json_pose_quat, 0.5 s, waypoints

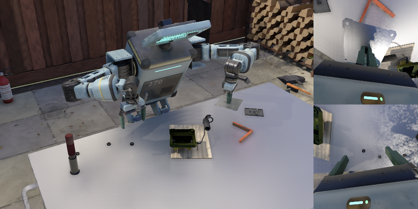R 398 -330 202, -1 0 -100, 13 -99 0, 110. L 439 241 186, 0 1 -100, 57 -82 -1, 7. Base. Camera 1717 -903 1170, -75 40 -52, 48 88 0
{"right": {"position": [0.398, -0.330, 0.202], "rotation": [0.002, 0.998, 0.067, -0.003], "gripper": 0.110}, "left": {"position": [0.439, 0.241, 0.186], "rotation": [0.005, -0.955, -0.297, 0.001], "gripper": 0.007}, "base": [0.000, 0.000, 0.000]}

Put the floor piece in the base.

{"right": {"rotation": [0.001, 0.998, 0.068, -0.003]}, "left": {"position": [0.470, 0.039, 0.178], "rotation": [0.003, -0.907, -0.421, 0.001], "gripper": 0.000}}
